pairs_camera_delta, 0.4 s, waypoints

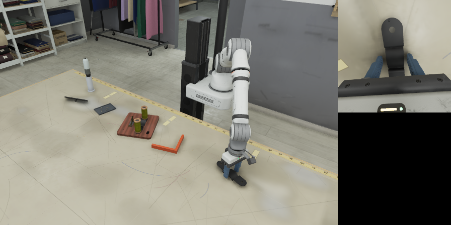R 274 263 1101, -2 83 56, -84 29 -46, 55. Base. Camera 844, 0 -83 -55

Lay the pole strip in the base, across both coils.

position x=+0 y=+0 z=+0 grip=-53 | base forward=+0 left=+0 turn_left=+0.0
